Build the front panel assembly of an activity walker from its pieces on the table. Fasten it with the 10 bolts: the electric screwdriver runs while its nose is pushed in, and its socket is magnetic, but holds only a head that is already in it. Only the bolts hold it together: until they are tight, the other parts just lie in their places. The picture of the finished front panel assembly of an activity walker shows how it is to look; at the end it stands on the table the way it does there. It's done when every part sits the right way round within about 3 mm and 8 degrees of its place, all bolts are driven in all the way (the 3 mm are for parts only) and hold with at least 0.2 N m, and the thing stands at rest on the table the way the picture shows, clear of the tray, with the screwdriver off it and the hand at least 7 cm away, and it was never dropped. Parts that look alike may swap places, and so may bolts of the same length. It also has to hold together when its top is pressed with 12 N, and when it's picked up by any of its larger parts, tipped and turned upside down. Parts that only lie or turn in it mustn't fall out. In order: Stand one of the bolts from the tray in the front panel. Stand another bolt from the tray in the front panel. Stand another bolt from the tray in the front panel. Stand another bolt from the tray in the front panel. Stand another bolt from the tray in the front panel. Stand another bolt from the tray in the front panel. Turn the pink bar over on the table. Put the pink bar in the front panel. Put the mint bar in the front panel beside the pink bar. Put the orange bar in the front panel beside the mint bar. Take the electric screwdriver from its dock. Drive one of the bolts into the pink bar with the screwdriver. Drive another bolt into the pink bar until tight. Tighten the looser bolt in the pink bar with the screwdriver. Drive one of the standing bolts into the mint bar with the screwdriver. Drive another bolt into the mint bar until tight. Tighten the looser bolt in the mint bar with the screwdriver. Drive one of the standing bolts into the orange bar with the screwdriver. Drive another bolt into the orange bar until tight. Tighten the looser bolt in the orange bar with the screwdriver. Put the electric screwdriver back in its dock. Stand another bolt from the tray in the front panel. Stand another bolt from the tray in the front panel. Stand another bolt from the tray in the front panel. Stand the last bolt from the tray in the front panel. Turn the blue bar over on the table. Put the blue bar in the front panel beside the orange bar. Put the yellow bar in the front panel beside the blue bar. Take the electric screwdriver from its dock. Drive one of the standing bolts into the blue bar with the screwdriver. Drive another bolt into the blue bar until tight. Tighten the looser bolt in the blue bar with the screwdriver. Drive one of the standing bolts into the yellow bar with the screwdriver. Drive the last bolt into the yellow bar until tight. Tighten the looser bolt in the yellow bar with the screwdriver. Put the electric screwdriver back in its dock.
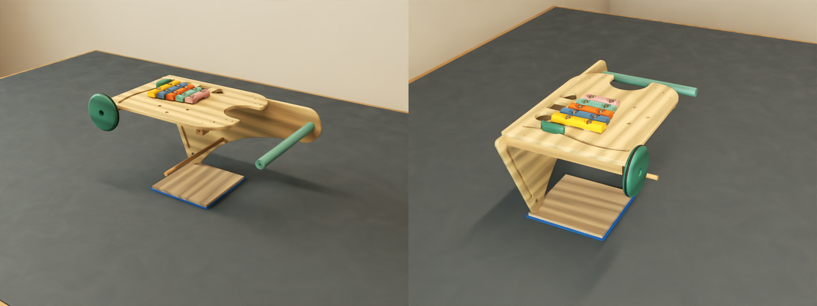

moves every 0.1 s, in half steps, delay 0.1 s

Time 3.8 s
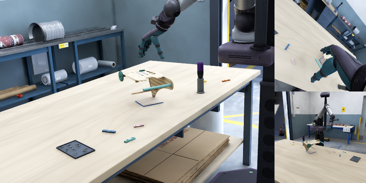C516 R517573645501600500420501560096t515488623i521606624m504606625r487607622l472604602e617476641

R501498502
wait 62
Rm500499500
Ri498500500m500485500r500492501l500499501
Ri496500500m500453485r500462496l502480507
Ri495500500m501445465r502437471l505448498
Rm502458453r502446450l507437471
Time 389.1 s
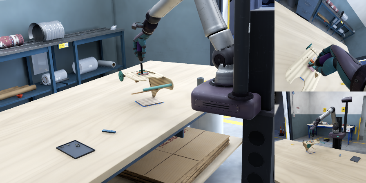C516 R505584714501600501442499581026t515525624i521565625m504565625r488561622l472562609e566492627

Rt505535486i499480493m500490496
hold
hold
hold
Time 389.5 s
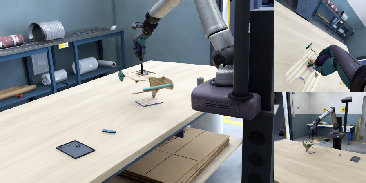C516 R505584714501600501442499581026t516525624i521566625m504565625r488561622l472562609e566492626

hold
hold
hold
hold
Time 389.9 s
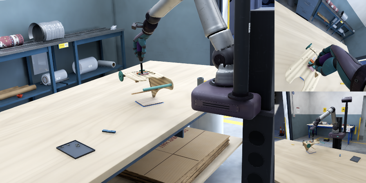C516 R505584714501600501442500581026t516525624i521566625m504565625r488561622l472562609e566492626

hold
hold
hold
hold
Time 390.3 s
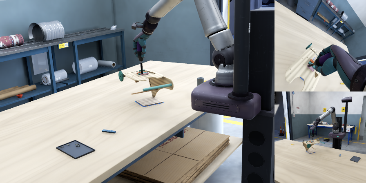C516 R505584714501600501442500581026t516525624i521566625m504565625r488561622l472562609e566492626

R501504497
R501498497
R499494498
R501492497
R502494499500498500500
R502494499501492502500t504535487
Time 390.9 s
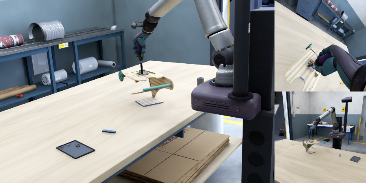C516 R505583714501600501442500581026t516525624i521566625m504565625r488561622l472562609e566492626

R502492499501488502500
R503492498501486502500
R502492499501494502500
R502494499501512502500
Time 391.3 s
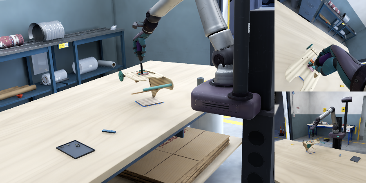C516 R505583714501600501437500578026t516525624i521566625m504566625r488561622l472562609e568492627

R500494500501520502500
R500494500500514500500
R502494499500502500500
hold
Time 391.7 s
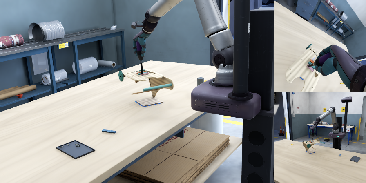C516 R505583714501600502443499582026t515525624i521566625m504566625r488561622l472562609e566492625

hold
hold
hold
hold
hold
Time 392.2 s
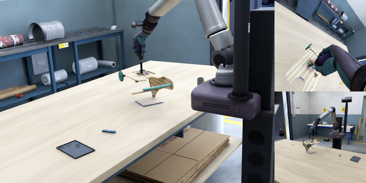C516 R505583714501600501442499581026t516525624i521566625m504566625r488561622l472562609e567492626

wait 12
Rt504535486
hold
hold
hold
hold
hold
hold
hold
hold
Rt503535486
hold
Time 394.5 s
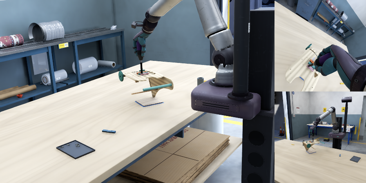C516 R505583714501600501442499581026t515525624i521566625m504566625r488561622l472562609e567492626

hold
hold
Rm501489496
hold
hold
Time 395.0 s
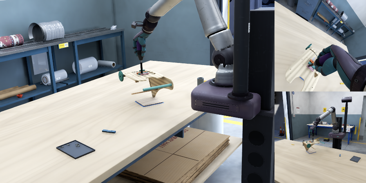C516 R505583714501600501442499581026t515525624i521566625m504566625r488561622l472562609e567492626

hold
Ri498479492
hold
R499492503
R495476511
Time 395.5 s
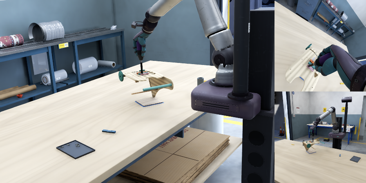C516 R505583714501600501442499581026t515525624i520566625m504566625r488561622l472562609e567492626

R484468527i500480493
R468474553
R454488571
R449498579
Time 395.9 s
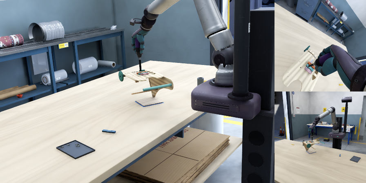C516 R501579719501600501442500581026t515525624i520566625m504566625r488561622l472562609e563495630

R455500573
R466500561
R476498544
R486498526
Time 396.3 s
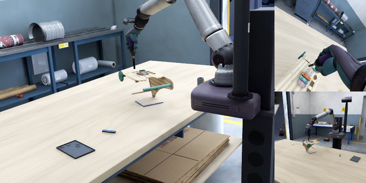C516 R493580732501600501442500581026t515525624i520566625m504566625r488561622l472562609e557502640

R494496513
hold
hold
hold
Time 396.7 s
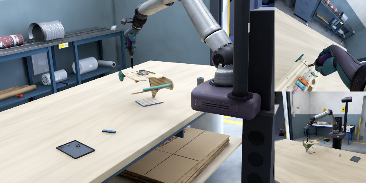C516 R492580734501600501442500581026t515525624i520566625m504566625r488561622l472562609e556503641

hold
hold
hold
hold
R502496499
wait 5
R502500499
R502504496
R502510496
R502510496
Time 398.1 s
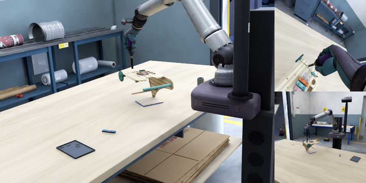C516 R492580734501600501442499581026t515525624i520566625m504566625r488561622l472562609e556503641

R503510498
R502510499
R502510499
R502510499
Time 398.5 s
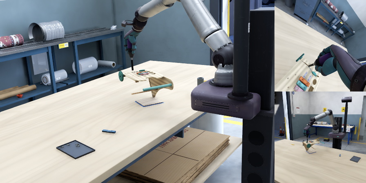C516 R492583734501600501442499581026t515525624i520566625m504566625r488561622l472562609e555504641

R502510499
R502510499
R502508499
R502510499
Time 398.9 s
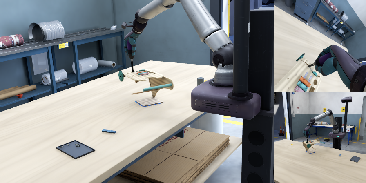C516 R491585734501600502442499581026t515525624i520566625m504566625r488561622l472562609e555504642

R502512499
R502514499
hold
R503510498499500498500
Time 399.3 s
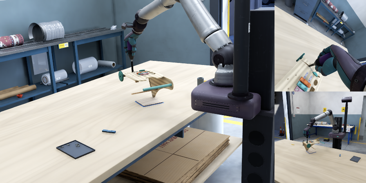C516 R491586734501600502442499581026t514525624i520566625m504566625r488561622l472562609e555505642

hold
hold
R503506498
R502502499
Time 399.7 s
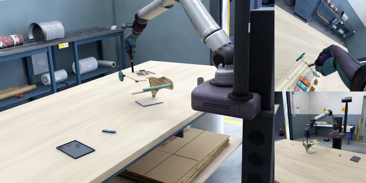C516 R491586734502600502442500581026t514525624i520566625m504566625r488561622l472562609e555505642

R504498499
R503498501
hold
hold
R503500498
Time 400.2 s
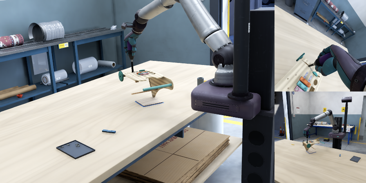C516 R492585734502600501442500581026t515525624i520566625m504566625r488561622l472562609e555505642

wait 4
R502498499
R502482499
R503462498
R515448478
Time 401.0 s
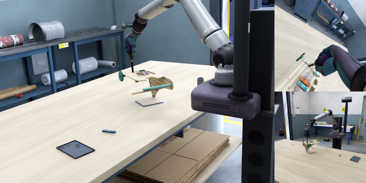C516 R492585734502600501442500581026t515525624i520566625m504566625r488561622l472562609e555505642

R529448452
R541464432
R547480426
R544492435
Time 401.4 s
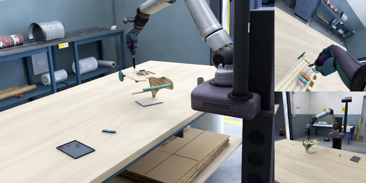C516 R495578728501600501442500581026t515525624i520566625m504566625r488561622l472562609e559499636

R538496449
R527496465
R516496480
R508496490
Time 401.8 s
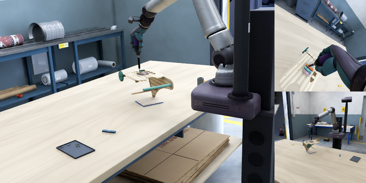C516 R502577718501600502442500581026t515525624i520566625m504566625r488561622l472562609e566493627

hold
hold
hold
hold
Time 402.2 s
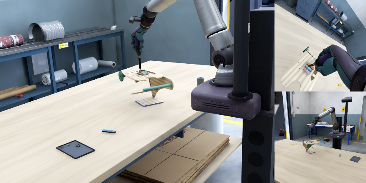C516 R502577717502600501442500581026t515525624i520566625m504566625r488561622l472562609e566493627

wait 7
R502498499
R502504496
R502510496
R502512496
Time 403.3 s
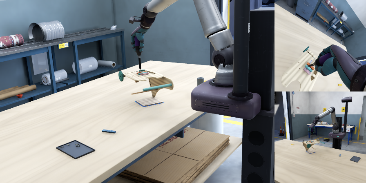C516 R502578717502600501442500581026t515525624i520566625m504566625r488561622l472562609e566493627

R503510498
R503506498
R503504501
hold
